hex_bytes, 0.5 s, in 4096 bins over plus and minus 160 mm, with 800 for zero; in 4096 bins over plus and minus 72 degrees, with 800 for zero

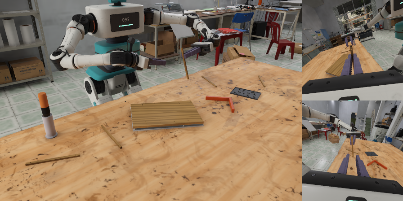R 49 371 1152, 74 26 62, 64 0 -77, 26. L 184 375 1275, -77 17 -62, -59 18 78, 8. Base. Camera 580, 0 45 89, 100 0 0

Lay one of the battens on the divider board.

800800800800800800CB19F4723C8E838A1B719FFF800800800
